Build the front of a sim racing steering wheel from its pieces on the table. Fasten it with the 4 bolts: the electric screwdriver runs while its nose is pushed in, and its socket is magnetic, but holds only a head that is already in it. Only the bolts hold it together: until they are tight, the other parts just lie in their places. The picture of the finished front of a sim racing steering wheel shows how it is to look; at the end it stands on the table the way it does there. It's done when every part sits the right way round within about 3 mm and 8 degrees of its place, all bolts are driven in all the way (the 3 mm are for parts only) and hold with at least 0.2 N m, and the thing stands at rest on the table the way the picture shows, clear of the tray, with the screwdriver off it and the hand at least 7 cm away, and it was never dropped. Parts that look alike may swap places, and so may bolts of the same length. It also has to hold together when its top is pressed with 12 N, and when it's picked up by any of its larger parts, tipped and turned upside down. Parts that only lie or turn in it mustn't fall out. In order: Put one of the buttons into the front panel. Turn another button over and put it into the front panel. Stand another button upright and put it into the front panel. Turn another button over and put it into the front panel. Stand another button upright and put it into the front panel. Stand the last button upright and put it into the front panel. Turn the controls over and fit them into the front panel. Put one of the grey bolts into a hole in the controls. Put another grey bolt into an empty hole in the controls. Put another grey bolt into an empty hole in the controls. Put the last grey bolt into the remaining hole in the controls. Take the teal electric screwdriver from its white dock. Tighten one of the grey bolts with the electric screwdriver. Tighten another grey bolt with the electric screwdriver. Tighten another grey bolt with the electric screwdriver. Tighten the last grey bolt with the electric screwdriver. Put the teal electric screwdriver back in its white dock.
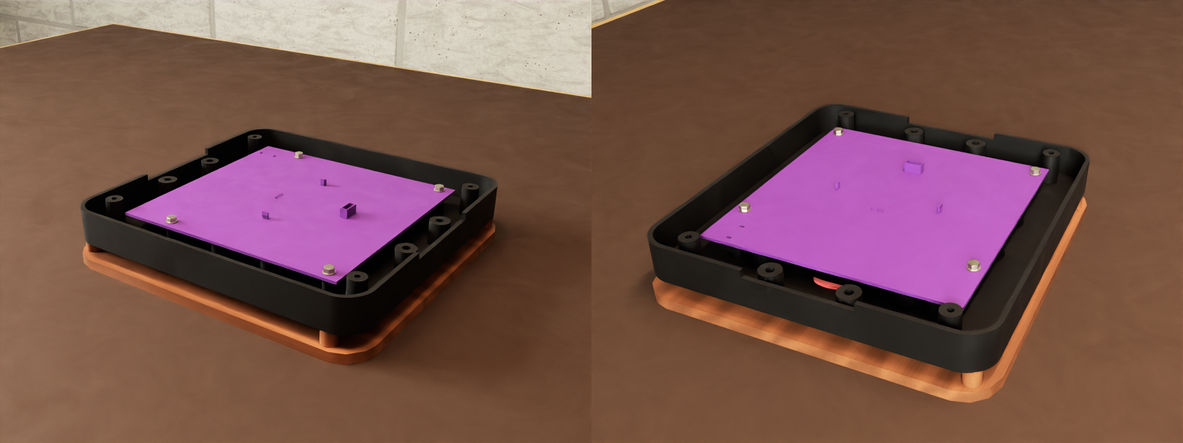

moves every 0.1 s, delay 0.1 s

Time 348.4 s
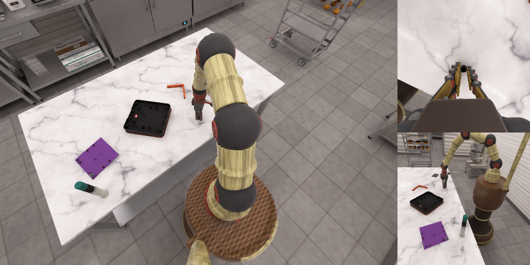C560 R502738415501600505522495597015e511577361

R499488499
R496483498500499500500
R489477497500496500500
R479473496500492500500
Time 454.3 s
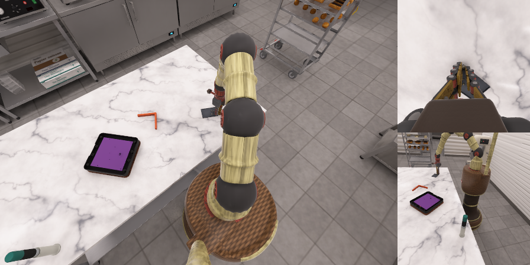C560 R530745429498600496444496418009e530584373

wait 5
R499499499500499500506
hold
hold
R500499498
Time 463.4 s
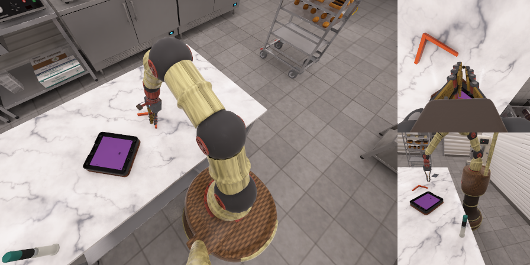C560 R428719392489598482575497433008e482571346

R448499482506481497500
R448499482506481498500
R449500483506480498500
R449501485506480498500
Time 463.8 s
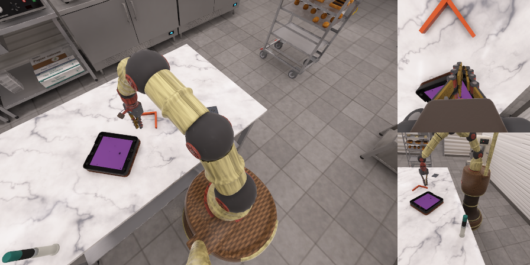C560 R407719385498599489590497456008e468575340

R449502485506481498500
R450500484507481499500
R452500484507480500500
R452503484507480500500
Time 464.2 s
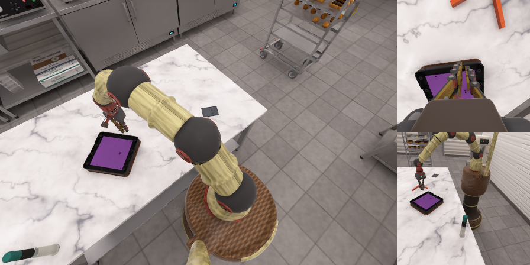C560 R387721379504600498598496482008e456582334

R453509485507481500500
R453514486507481501500
R458516488506483501500
R468516491505487501500
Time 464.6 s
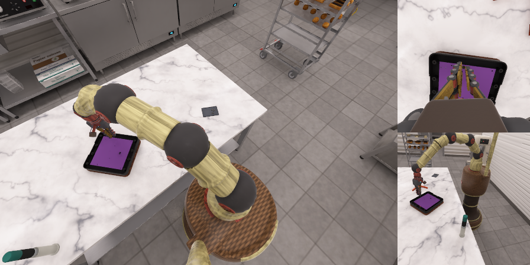C560 R368726373504600508600496509008e445590328

R480513495503492501500
R491508498501496502500
R498503501
hold
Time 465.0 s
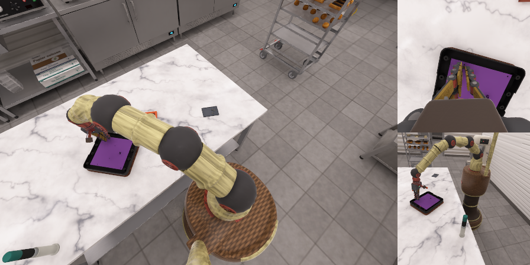C560 R360731372502599511598496519008e440599326

hold
hold
R501498499
hold
hold
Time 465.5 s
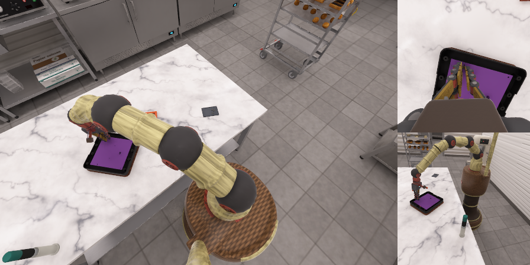C560 R360731372501599511598496518008e439599326

hold
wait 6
R502498500501500500500
R502500502503500500500
R502501502505500500500
